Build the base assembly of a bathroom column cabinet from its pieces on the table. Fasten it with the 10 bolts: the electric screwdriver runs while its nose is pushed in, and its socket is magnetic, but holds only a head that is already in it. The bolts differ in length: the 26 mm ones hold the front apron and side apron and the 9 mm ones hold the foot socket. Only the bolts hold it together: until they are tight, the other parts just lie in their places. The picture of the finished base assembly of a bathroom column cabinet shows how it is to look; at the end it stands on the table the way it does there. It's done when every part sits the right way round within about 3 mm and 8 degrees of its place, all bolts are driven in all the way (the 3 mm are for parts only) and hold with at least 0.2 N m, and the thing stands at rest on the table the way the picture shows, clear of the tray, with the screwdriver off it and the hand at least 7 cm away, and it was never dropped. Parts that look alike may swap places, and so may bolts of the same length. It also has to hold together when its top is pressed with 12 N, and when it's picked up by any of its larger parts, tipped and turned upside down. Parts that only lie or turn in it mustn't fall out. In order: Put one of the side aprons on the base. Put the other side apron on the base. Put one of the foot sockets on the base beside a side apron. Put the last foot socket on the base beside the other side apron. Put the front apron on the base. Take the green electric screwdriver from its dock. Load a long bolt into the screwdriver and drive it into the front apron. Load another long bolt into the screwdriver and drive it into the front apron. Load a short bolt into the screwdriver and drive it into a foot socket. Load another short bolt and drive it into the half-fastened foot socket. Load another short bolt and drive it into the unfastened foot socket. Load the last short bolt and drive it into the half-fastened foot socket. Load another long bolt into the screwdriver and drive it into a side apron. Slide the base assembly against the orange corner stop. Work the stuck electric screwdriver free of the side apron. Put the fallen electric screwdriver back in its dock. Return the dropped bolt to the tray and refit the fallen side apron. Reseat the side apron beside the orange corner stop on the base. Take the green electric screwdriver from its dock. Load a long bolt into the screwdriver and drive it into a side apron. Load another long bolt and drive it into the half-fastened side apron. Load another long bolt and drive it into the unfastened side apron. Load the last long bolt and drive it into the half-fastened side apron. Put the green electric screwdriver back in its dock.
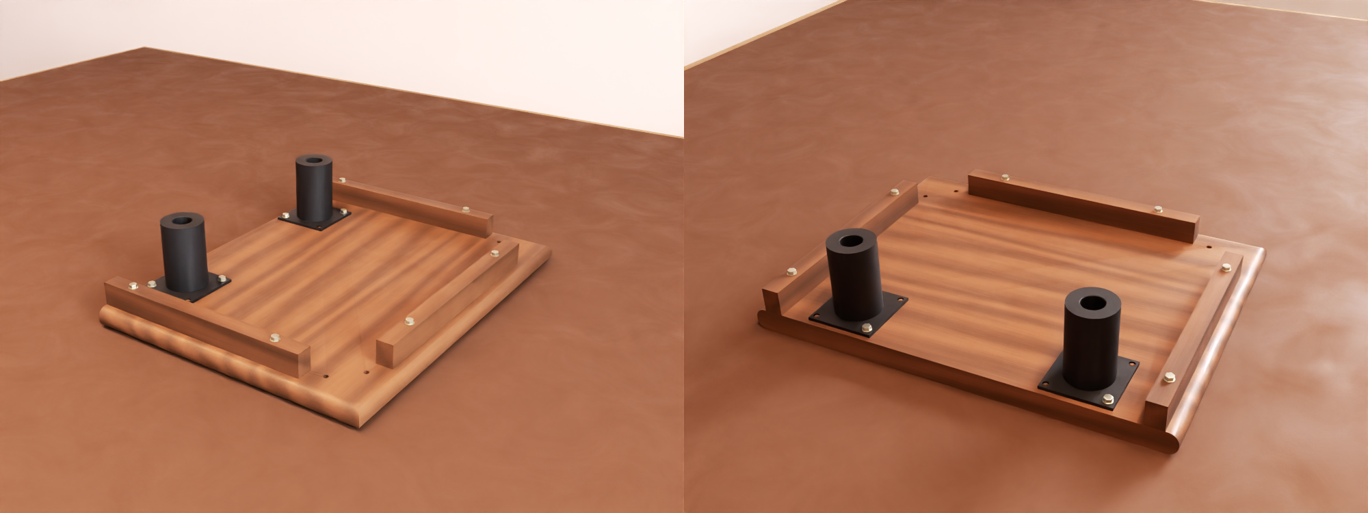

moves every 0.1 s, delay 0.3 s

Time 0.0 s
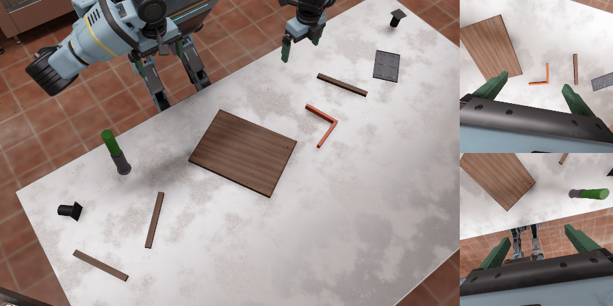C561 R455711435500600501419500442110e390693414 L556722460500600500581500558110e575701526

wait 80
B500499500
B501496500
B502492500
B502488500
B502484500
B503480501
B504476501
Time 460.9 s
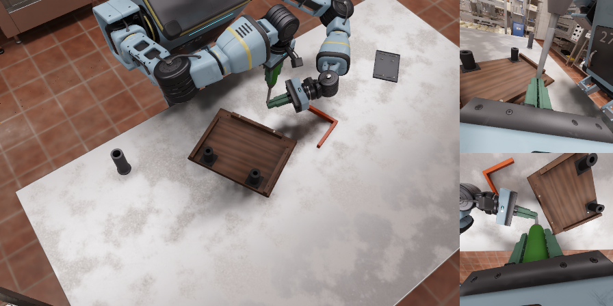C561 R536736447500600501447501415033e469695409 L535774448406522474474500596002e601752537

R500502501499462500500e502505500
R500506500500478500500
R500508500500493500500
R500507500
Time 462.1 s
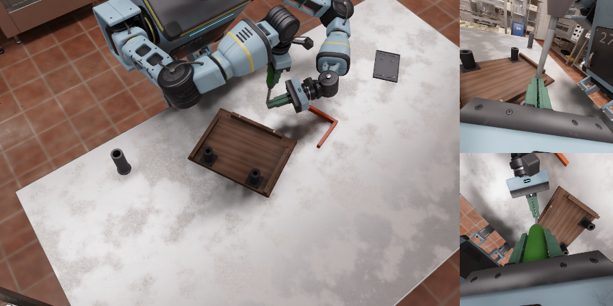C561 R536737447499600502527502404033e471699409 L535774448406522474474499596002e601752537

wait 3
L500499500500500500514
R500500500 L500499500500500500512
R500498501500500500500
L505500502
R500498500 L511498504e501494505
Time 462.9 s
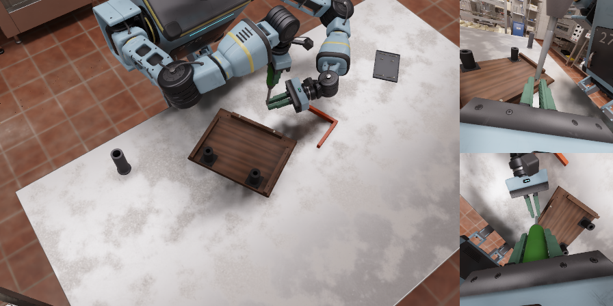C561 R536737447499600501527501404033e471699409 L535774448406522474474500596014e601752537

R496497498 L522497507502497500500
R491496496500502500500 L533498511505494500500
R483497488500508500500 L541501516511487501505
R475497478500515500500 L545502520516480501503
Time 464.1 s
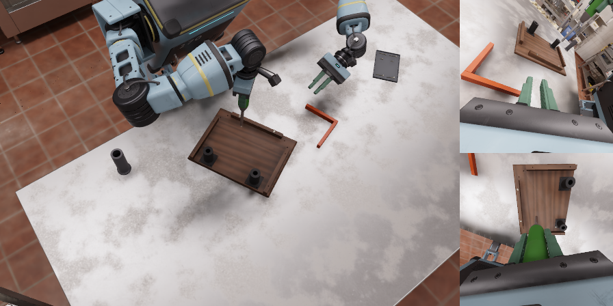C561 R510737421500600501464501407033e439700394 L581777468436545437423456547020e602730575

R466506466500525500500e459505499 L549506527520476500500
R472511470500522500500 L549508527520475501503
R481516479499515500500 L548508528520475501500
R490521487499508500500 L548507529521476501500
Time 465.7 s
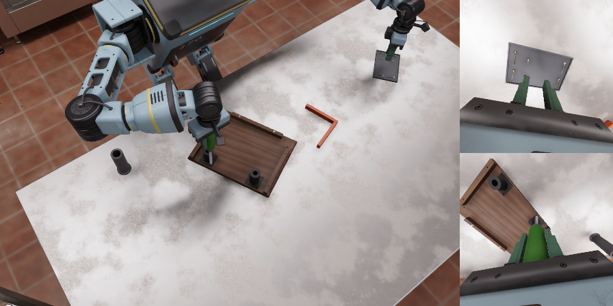C561 R488755399499600501419500441033e412711391 L661790519499600496479495402026e604725572

L500505499
hold
hold
hold
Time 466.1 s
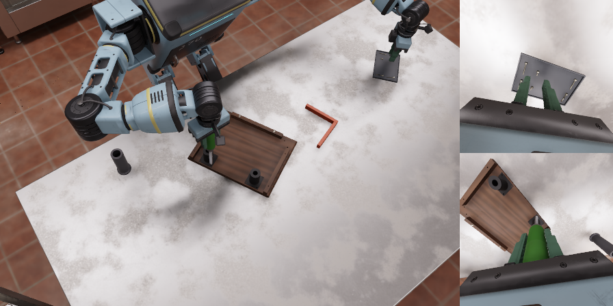C561 R488755399500600501419500441033e412710391 L664794521499600500484500401026e605727568

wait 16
R500501500
R499504499
R499506499
R500505500
R501503501
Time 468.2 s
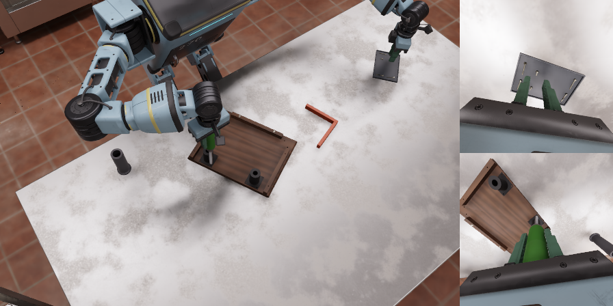C561 R488755398500600501419500441033e412711391 L664794521499600500484500401026e605727568

R501502501
R500501501
hold
R499500501
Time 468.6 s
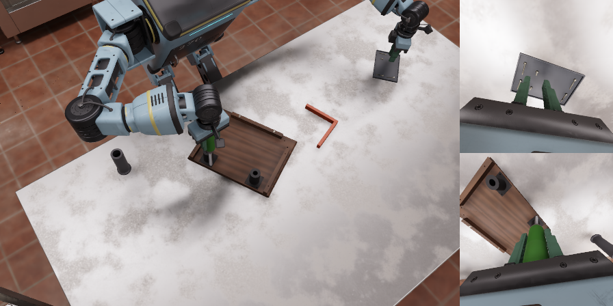C561 R488758398500600501419500441033e412712391 L664794521499600500484500401026e605727568

hold
R499500502
R499499502
R501499501
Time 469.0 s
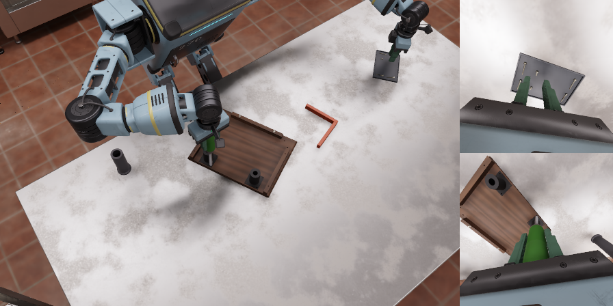C561 R488758399500600501419500441033e412712391 L664794521499600500484500401026e605727568

R502499500 L500500501
R502499499
R502499499
R502500498
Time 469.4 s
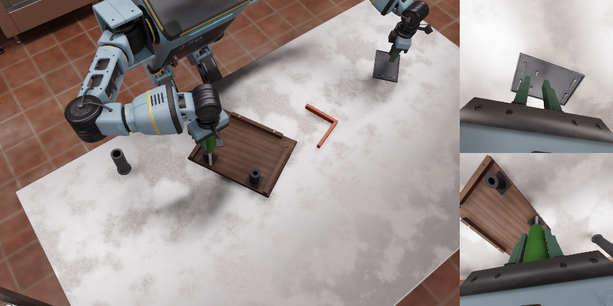C561 R488758399500600501419500442033e412712391 L664794521499600500484500401026e605727568

hold
R500499499
R499499500
hold
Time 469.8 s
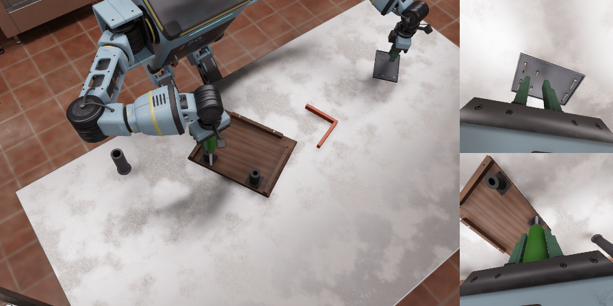C561 R489759399499600502419500442033e413712391 L664794521499600500484500401026e605727569

R500501500
R500501500500500499500
hold
hold
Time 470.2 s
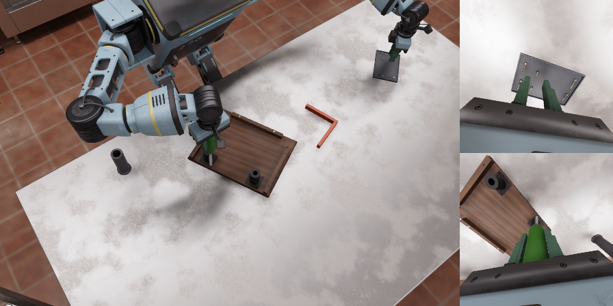C561 R488759399499600501419500441033e412713391 L664794521499600500484500401026e605727569

hold
hold
hold
R500501500
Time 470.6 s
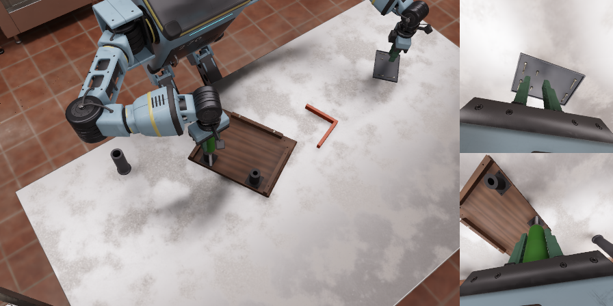C561 R488759399500600502419501441033e412713391 L664794521499600500484500401026e605727569

R500503500
R501505500
R501506500
hold
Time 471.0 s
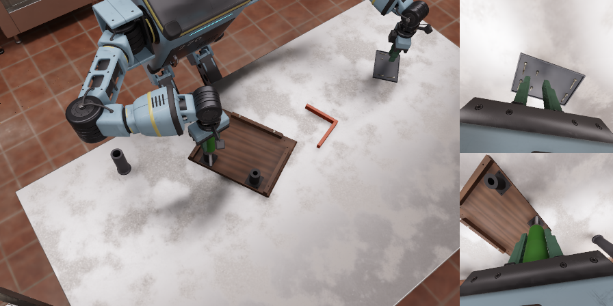C561 R488760399500600502419501441033e412713391 L664794521499600500484500401026e605727569

hold
R500504500
hold
R501505500
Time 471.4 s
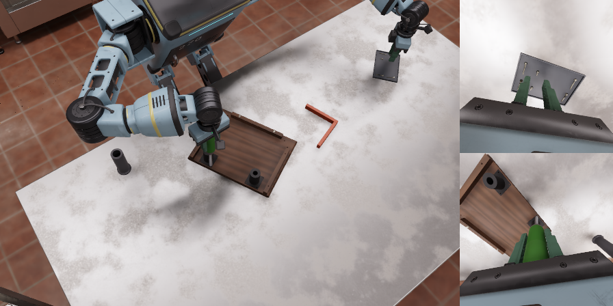C561 R488760399499600501419500441033e412713391 L664794521499600500484500401026e605727569

hold
hold
hold
hold
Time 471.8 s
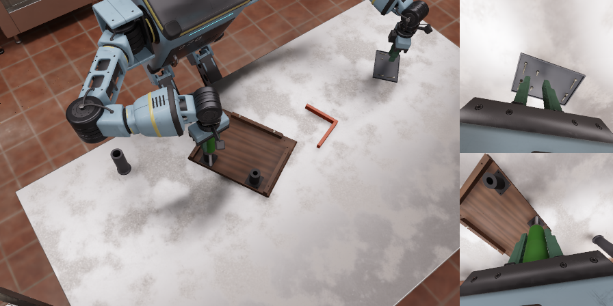C561 R488761399499600501419500441033e412713391 L664794521499600500484500401026e605727569

R500505499
hold
hold
hold
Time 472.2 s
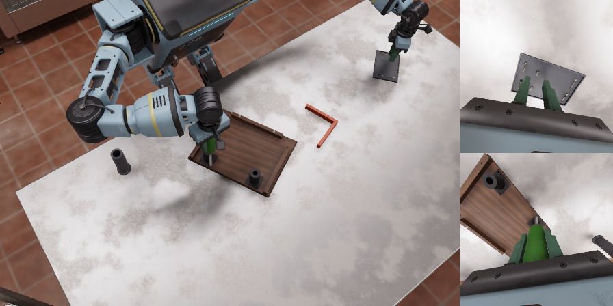C561 R488761399499600501419500441033e412714391 L664794521499600500484500401026e605727569

hold
hold
R501505500
hold
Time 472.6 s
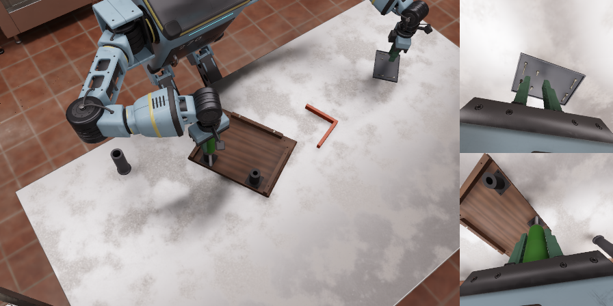C561 R488761399499600502419500441033e412714391 L664794521499600500484500401026e605727569

hold
hold
hold
hold
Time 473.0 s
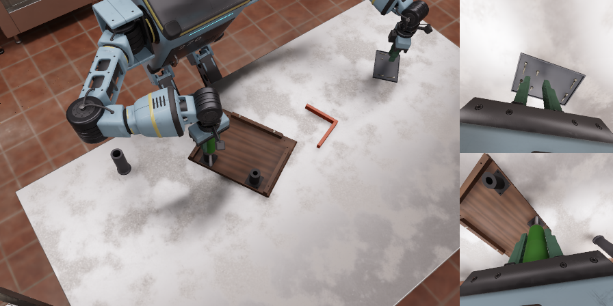C561 R488761399499600501419500441033e412714391 L664794521499600500484500401026e605727569

hold
R500505499
hold
hold
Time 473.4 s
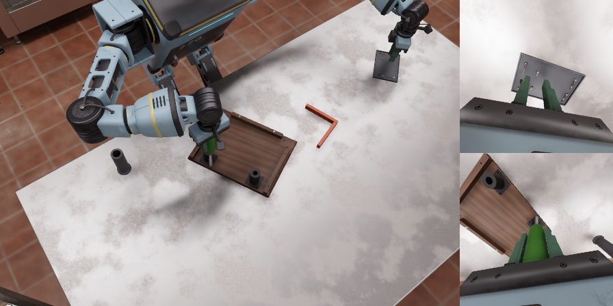C561 R488761399499600501419500441033e412714391 L664794521499600500484500401026e605727569

hold
hold
R501505500
hold
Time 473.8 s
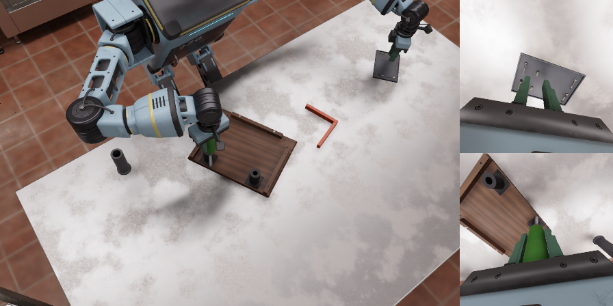C561 R488761399500600502419501441033e412714391 L664794521499600500484500401026e605727569

hold
hold
hold
Re510563500
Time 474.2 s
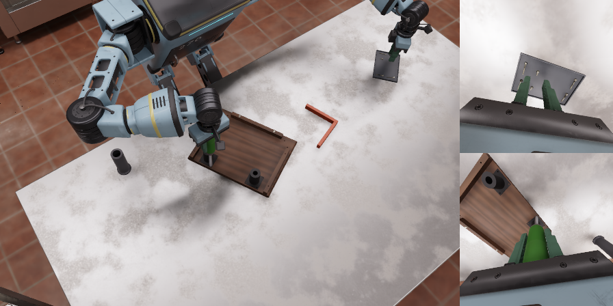C561 R488761399499600501420500441033e412714391 L664794521499600500484500401026e605727569

hold
hold
hold
hold
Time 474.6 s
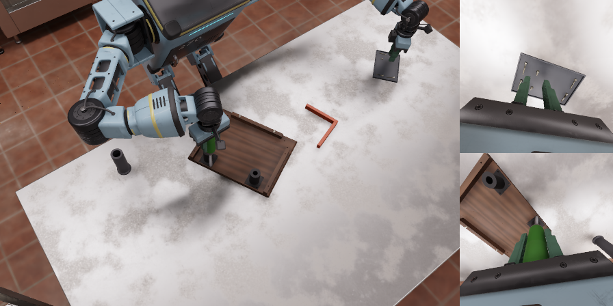C561 R488761399498600500420499440033e415727391 L664794521499600500484500401026e605727569

hold
hold
hold
hold
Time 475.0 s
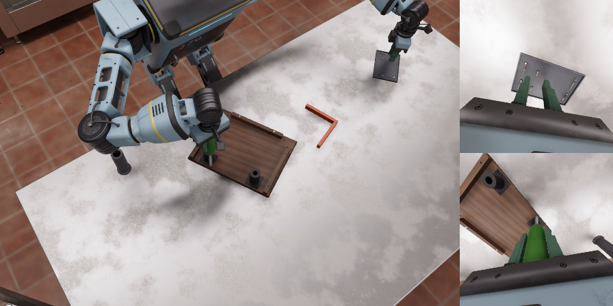C561 R488761399499600501419500441033e415729391 L664794521499600500484500401026e605727569

hold
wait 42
R500496499e498494500 L501503499500501500489
R499482499e497480499 L501507499500502499500
R500477499e497474499 L501509500500502499490
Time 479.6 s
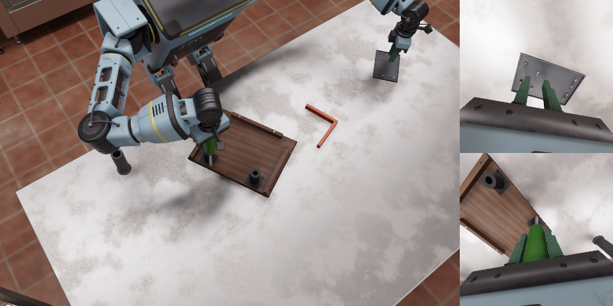C561 R488761399499600501419500441033e415729391 L664794521499600500484500401026e605727569

R500481500 L501510501500502500500
R501489500e501489500 L501509500500502500500
L501509499e500506498
L501506500
